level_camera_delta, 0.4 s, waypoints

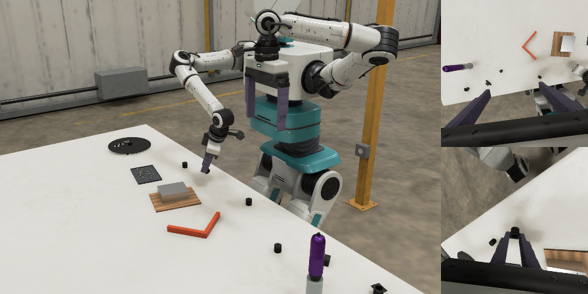R -72 697 1515, -29 88 38, -11 36 -93, 25. L 117 376 1122, 0 100 0, -52 0 85, 128. Base. Camera 751, -1 38 93, 100 2 0

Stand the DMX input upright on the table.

R491501513472528548475 L500500501500501500500 B500500500
